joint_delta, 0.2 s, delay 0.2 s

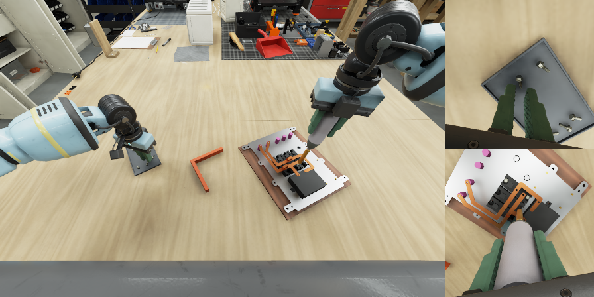R joints 124 50 -85 107 -83 98 72, 491 -248 220, 0 0 -100, -25 -97 0, 36. L joints 101 46 -85 92 -103 83 -152, 539 273 30, 0 0 -100, 32 95 0, 13. Torso joints 385. Base. Head 0 52. Camera 197 0 521, 61 0 -79, 0 -100 0

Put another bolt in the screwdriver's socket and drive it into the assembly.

R475503491508477477501484 L498499499499498498500500 B500500500
